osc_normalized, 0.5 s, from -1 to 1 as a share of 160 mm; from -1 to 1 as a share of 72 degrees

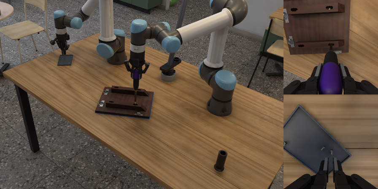R 302 -721 812, 0 0 -100, 0 -100 0, 8. L 418 70 1008, 1 -1 -100, -50 87 -1, 31. Camera 1465 943 1866, -63 -50 -59, -64 77 4

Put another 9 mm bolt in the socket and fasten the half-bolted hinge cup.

[0.000, 0.001, 0.000, 0.000, 0.000, 0.000, 0.79, 0.006, 0.002, -0.039, 0.000, 0.000, 0.000, 0.50]
